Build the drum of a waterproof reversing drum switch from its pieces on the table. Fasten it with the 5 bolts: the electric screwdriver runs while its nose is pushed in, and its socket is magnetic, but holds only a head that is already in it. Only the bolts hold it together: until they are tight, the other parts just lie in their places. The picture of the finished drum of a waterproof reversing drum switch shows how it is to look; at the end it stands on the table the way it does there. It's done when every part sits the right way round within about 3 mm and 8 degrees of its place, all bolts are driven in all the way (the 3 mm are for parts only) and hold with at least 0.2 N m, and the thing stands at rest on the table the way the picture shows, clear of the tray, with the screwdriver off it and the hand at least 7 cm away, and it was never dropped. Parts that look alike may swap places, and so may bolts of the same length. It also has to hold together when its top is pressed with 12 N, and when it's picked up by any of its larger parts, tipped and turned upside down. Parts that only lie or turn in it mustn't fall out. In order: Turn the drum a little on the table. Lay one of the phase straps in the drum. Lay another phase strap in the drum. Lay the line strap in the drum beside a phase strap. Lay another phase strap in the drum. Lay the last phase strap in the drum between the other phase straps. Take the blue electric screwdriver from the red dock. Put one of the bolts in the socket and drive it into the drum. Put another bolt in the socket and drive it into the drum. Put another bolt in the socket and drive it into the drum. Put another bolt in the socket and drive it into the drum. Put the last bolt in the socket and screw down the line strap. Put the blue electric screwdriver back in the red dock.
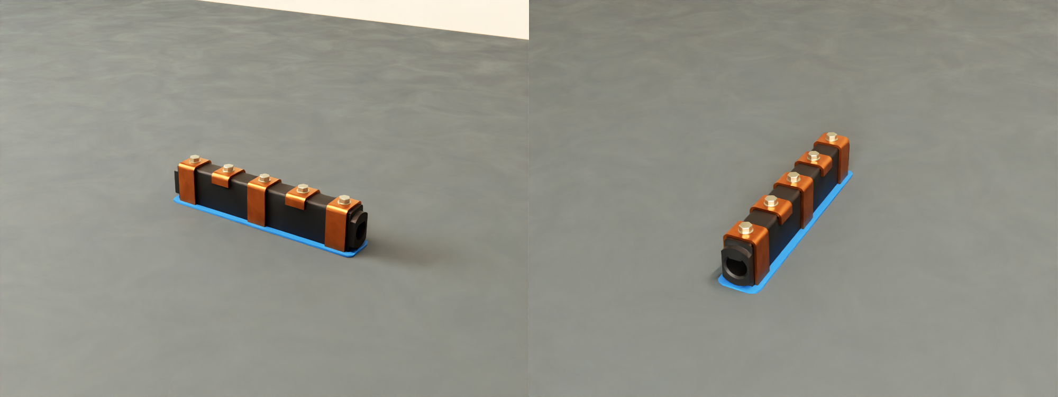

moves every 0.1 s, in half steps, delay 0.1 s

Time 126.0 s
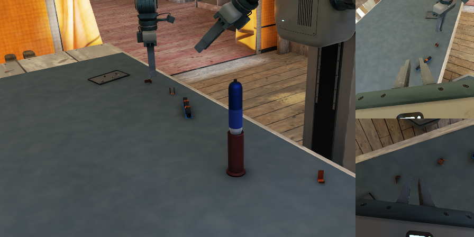C525 R467630633500600500510500400021e479546715 L510584554439571534549500587026e626539487

hold
hold
hold
hold
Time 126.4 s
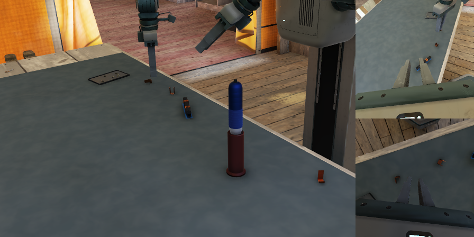C525 R468630632499600500510500400021e480546715 L511584553438571535549500587026e626539487

R501498503
hold
hold
hold
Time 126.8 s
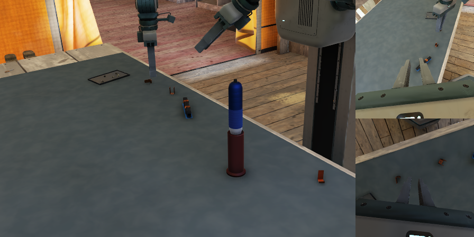C525 R467630632499600500510500400021e480546715 L511584554439571535549500587026e625539487

hold
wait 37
R503494499500500500505
R506482497500504500500
R513468489500508500500
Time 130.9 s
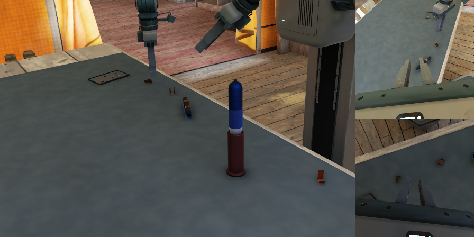C525 R467630632499600500509500400026e480546715 L511584554439571535549500587026e626539487

R532458472500514500500
R549460452500518500500
R570474431500524500500
R577494421500526500500e491488417
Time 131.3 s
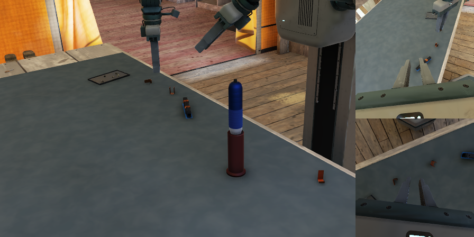C525 R473624627499600500501500400026e479543712 L511584554439571535549500587026e626539487

R574518427500524500500
R559534441500522500500
R539540462498516499500
R520534479498512499500
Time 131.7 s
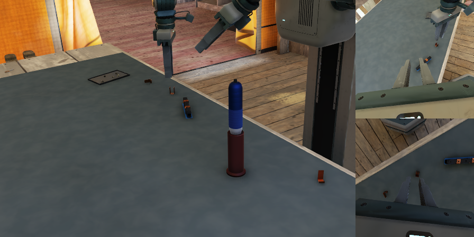C525 R484626615499600501487501401026e478542699 L511584553439571535549500587026e625539487

hold
R504508497
hold
hold
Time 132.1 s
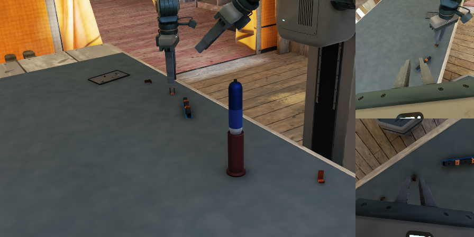C525 R486630613499600500483500401026e478545696 L511584554439571535549500587026e626539487

hold
R501498503
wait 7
R499504502
R498516504
R497528505501500498500
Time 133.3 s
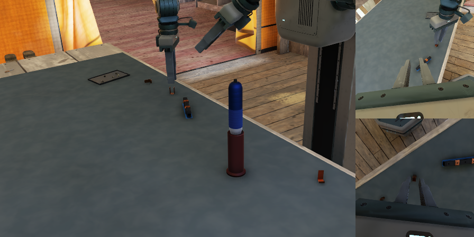C525 R486631613499600500483500401026e478545696 L511584554439571535549500587026e626539487

R498536504
R499538502
R502532501498498499500
R502524501
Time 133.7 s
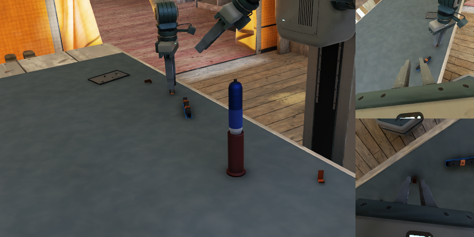C525 R485637614500600501484501401026e477548695 L511584554439571535549500587026e626539487

hold
R502504501500500500500
hold
R502498501500500500484
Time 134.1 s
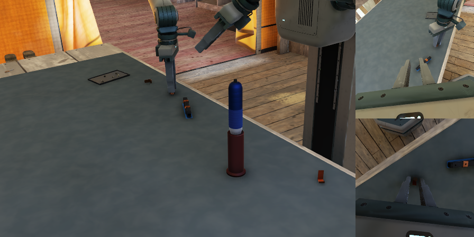C525 R485639614501600500484500401026e477550695 L511584554439571535549500587026e626539487

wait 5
R501498503500500500497
R501498503500500500507
hold
hold
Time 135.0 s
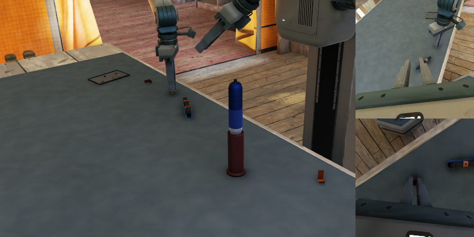C525 R485639614501600500484500401012e477550695 L511584554439571535549500587026e626539487

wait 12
R502496501 L501498503500498500504
R502484501e500486496 L503502504507494499500
R502470501 L504504505514488499500
R502458501499504497500 L505510507524480497500
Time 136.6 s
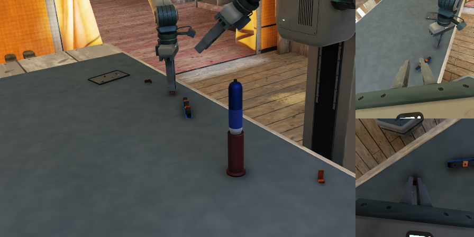C525 R485638614501600500484500401012e477550695 L511584554438570535547498588030e626539487

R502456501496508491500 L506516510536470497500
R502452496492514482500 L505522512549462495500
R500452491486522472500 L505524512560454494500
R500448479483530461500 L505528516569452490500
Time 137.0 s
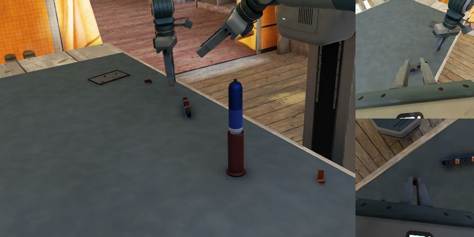C525 R485629613509599496477498403012e478546699 L511588555432562539528473592030e630545485

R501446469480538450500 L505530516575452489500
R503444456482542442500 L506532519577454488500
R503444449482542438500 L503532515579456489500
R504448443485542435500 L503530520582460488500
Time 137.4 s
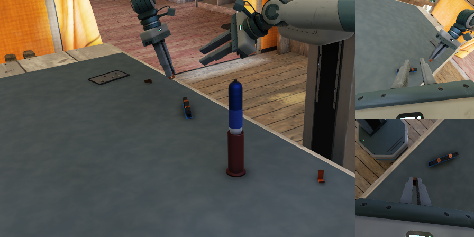C525 R486622608533593483458498409012e477550703 L512593557425551543504439579030e634554484

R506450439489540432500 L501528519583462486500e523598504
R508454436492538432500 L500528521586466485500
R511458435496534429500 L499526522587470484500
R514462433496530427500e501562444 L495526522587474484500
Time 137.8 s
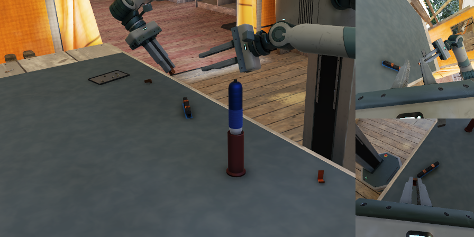C525 R487614597560573467440514421012e477558699 L512598560419535546484410540030e638570484

R517466432499528427500 L492524523588476482500
R522470430502524426500 L490524522589480483500e512630536
R524472431503522424500 L488520523589482483500
R531476435505516425500 L484516521584488484500
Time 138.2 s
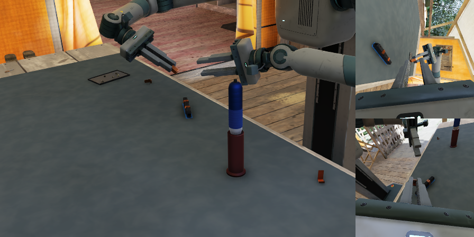C525 R489608586579543457440541431012e477568690 L510603564415518549472405488030e641591488

R533480440504512429500 L483512518574490486500
R533486452505508441500 L483506514561494488500
R531490464504506452500 L487502511548496492500e492550527
R525494479503502465500 L491498509533498493500
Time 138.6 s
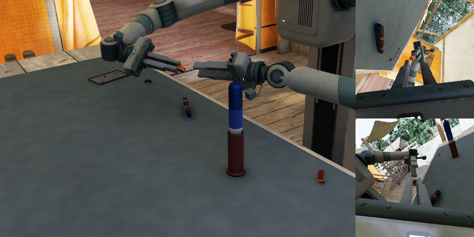C525 R495605576587511452457564437012e480581680 L507605567413505550466421448030e642609496

R517496489502502476500 L493498508521500495500
R512498495
L500498504504500500500
L501498503
